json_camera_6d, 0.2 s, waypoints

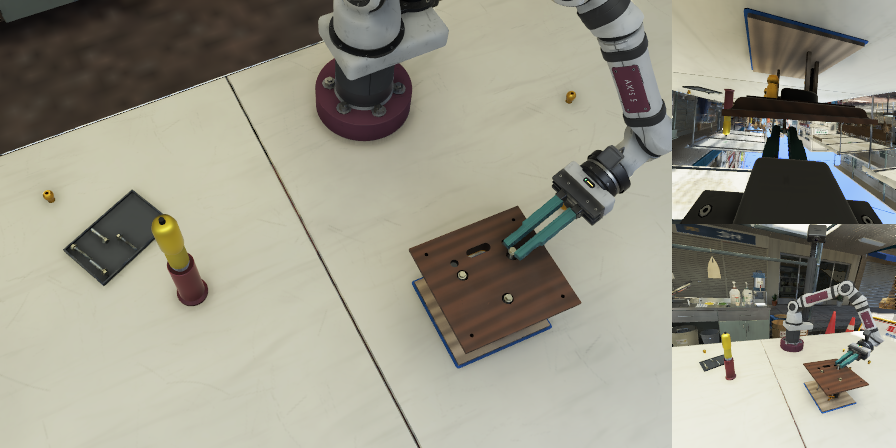R 254 30 989, -78 63 -2, 58 70 -42, 11. Camera 1005, 0 -49 -87
{"arm": {"position": [0.254, 0.030, 0.989], "rotation": [0.253, 0.337, 0.907, 0.576, 0.700, -0.421], "gripper": 0.011}}

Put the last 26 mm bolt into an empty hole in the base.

{"arm": {"position": [0.257, 0.031, 0.992], "rotation": [0.160, 0.410, 0.898, 0.578, 0.698, -0.421], "gripper": 0.000}}
